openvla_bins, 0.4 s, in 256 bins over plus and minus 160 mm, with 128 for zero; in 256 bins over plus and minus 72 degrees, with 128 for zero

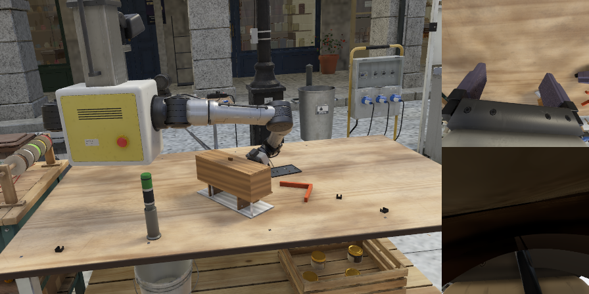R 112 101 1650, -72 63 -28, 52 23 -82, 28. L -258 -139 1756, 6 95 30, 99 -2 -15, 94. Base. Camera 629, -6 -95 -30

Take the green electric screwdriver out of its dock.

128 126 127 128 128 128 87 128 130 128 128 128 128 255 128 128 128
